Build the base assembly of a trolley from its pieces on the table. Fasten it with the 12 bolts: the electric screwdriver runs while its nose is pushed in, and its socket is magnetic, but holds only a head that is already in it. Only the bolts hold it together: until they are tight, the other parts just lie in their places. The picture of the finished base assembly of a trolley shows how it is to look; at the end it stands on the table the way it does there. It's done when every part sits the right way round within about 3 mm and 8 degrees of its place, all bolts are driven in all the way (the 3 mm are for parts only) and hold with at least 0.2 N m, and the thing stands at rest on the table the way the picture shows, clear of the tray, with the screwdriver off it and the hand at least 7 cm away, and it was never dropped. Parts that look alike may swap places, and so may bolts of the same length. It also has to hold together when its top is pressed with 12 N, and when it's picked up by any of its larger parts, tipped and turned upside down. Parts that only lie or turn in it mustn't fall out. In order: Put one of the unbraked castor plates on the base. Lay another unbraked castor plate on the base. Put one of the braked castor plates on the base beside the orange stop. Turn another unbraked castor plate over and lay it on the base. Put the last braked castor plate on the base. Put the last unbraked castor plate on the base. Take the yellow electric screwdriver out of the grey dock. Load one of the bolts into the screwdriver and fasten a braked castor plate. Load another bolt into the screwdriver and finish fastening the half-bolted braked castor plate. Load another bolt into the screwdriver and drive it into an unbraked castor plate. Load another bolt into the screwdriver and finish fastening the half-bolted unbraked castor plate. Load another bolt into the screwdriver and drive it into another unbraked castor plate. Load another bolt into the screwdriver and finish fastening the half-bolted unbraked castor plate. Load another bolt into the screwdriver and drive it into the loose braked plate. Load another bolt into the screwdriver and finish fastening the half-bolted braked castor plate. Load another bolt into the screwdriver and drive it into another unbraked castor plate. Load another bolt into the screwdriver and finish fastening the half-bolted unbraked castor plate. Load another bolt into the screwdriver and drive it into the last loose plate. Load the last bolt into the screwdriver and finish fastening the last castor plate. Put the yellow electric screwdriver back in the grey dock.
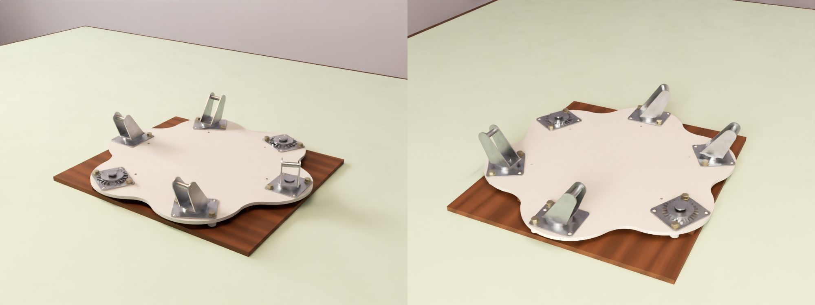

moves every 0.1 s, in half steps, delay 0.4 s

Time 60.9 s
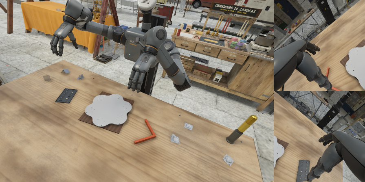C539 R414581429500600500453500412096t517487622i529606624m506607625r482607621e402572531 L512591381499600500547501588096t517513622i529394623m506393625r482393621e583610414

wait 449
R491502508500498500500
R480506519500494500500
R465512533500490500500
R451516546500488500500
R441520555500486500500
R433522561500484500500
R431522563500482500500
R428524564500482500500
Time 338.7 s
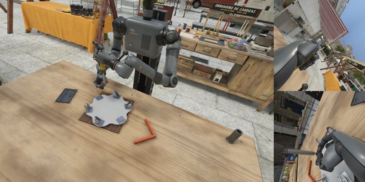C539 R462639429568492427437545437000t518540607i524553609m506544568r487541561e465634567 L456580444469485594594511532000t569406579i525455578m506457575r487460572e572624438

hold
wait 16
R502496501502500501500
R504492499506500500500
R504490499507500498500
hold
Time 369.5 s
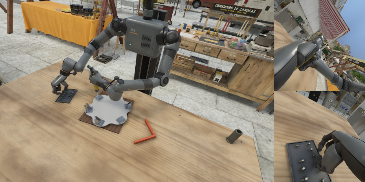C539 R384666431507599486424497435001t518533608i525559609m506544575r487540567e420616542 L446616438471485595594515531000t569406579i525456577m506459574r487462570e559628447

hold
hold
hold
hold
hold
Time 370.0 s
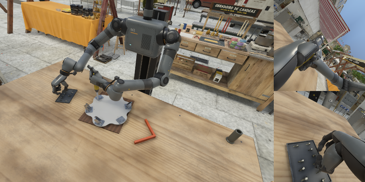C539 R384666431507599486424497435001t518533608i525559609m506544575r487540567e420616542 L446616438471485595594515531000t570407579i524457576m506459574r487462570e559628447

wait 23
R501506496
R502510494
R504512495500498500500
R503512497
R501512498
R501512498
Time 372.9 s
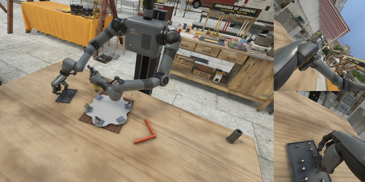C539 R384666431507599486424497435001t518533608i525559609m506544575r487540567e420616542 L446616438471485595594515531000t570407579i524457576m506459574r487462570e559628446

R501510498
R499510498
R498508499
R500508500
R500508500
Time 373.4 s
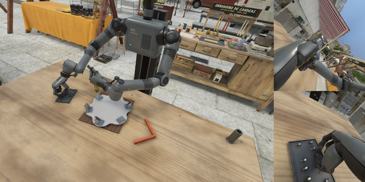C539 R385669431508599486425497434001t518533608i525559609m506544575r487540567e421617541 L446616438471485595594515531000t570407579i524457576m506459574r487462570e559628446

R499506498
R499506498
R501506498
R500506500
R500506500
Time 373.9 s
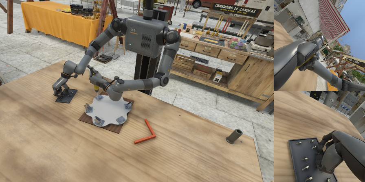C539 R385671431508599486425497434001t518533608i525559609m506544575r487540567e422618541 L446616438471485595594515531000t570407579i524457576m506459574r487462570e559628446

R499502498
Rt499499500
hold
R500502500
hold
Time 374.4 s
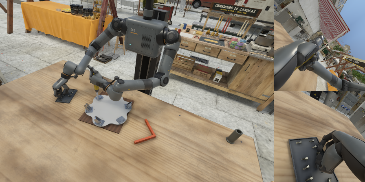C539 R385672431507599486425496434001t518534607i525559609m506544575r487540567e422618541 L446616438471485595594515531000t570407579i524457576m506459574r487462570e559628446

hold
Rt500499501
hold
hold
Rt500500501i500499499
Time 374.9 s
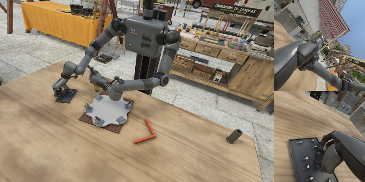C539 R385672431508599486425497434001t517533607i525559609m506544575r487540567e422618541 L446616438471485595594515531000t570407579i524457576m506459574r487462570e559628446

Rt501503499i500497498m500500499r500501498
Ri500496498m500500497r500500497
Rr500500497
Rt500502499m500500497r500500497
Ri500499500m500500497r500500497
R499502498t500502500i500499500m500500497r500500497
R499504498i500499500m500500497r500500497
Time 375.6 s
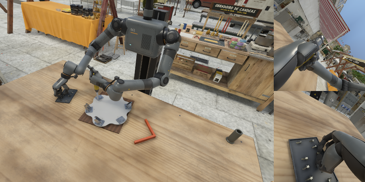C539 R385672431508599486425497434000t518535607i525557608m506544574r487540565e422618541 L446616438471485595594515531000t570407579i524457576m506459574r487462570e559628446

Ri500499500m500500497r500501498
R500504500t500501500i500498500
Rt500501500m500501498r500501499
Rt500501500r500501499
Rt500502500
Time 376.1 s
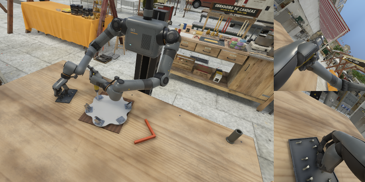C539 R385672430508599486425497434000t518537606i525555607m506544569r487540561e422618541 L446616438471485595594515531000t570407579i524457576m506459574r487462570e559628446

Ri500498500
hold
Ri500498499
Ri500498499
Rt500502500e535532490
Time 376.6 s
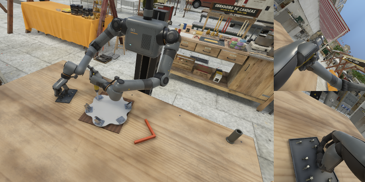C539 R385672431508599486425497434000t518538606i525553608m506545566r487542559e422618541 L446616438471485595594515531000t570407579i524457576m506459574r487462570e559628446

R499502498t500504499i500496498
R500496500t501506498i500494496m500500499r500500499
R498490499m500500498
R498488499i500494497r500501499
R499490498t501501500i500497498m500499500
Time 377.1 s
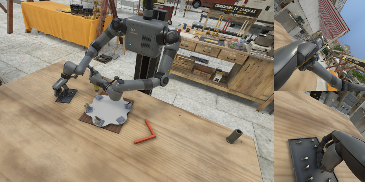C539 R385672430508599486425496434000t518539606i524553608m506545566r487542559e425621540 L446616438471485595594515531000t570407579i524457576m506459574r487462570e559628446

R501496498m500499502r500500502
Rm500500503r500499503
Rm500500503
hold
R498500499
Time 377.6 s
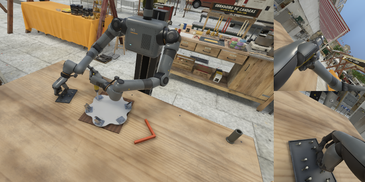C539 R385670431508599486425497434000t517540607i524553608m506545564r486543557e426622540 L446616438471485595594515531000t570407579i524457576m506459574r487462570e559628446

Rm500500501
hold
hold
Rr500499501
hold
hold
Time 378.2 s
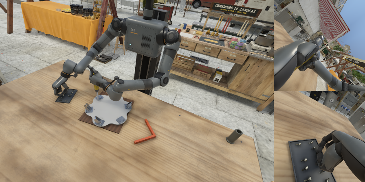C539 R385669431508599486425497434000t517540607i524553608m506544569r487541561e426622540 L446616438471485595594515531000t570407579i524457576m506459574r487462570e559628446

Ri500496498
hold
hold
Rt501502499
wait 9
Ri500497497
hold
hold
Rt501502500
hold
hold
hold
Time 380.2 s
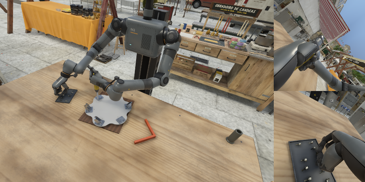C539 R385669431508599486425497434000t517539606i524553608m506544569r487541561e426622540 L446616438471485595594515531000t570407579i524457576m506459574r487462570e559628446

hold
hold
hold
hold
hold
hold
hold
hold
hold
hold
hold
Ri500496497
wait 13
R501500498
R501484498 L501504496
R504466499499500496500 L501496496e507498492
R523452501495498482500 L501486498e512492481
R548448502489494467500 L501476498m500499494
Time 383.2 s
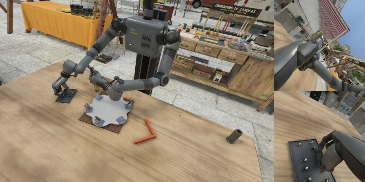C539 R385669431508599486425497434000t518540607i524553608m506544569r487541561e426622540 L446616438471485595594515531000t570407579i524457576m506459574r487462570e559628446

R566456503486494456500 L502452501
R578468505483494447500 L501436502
R583480502481492444500 L506426506m500499494
R583486502483492445500 L514420508
R585488501484492443500 L528420513500498500500
